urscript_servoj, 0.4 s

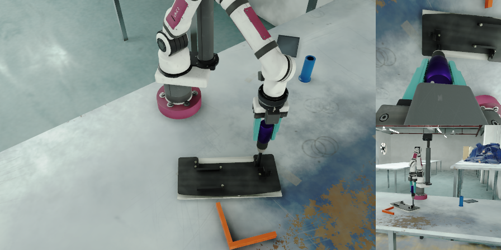R joints -51 26 99 -18 66 20, 249 315 171, -2 0 -100, 22 -98 0, 37. Camera 812 264 857, -63 -18 -76, -21 98 -6
servoj([-0.8986, 0.4500, 1.7208, -0.3083, 1.1550, 0.3558])
rq_move(138)

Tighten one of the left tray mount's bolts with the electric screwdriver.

servoj([-0.8987, 0.4500, 1.7175, -0.3114, 1.1661, 0.3523])
rq_move(255)
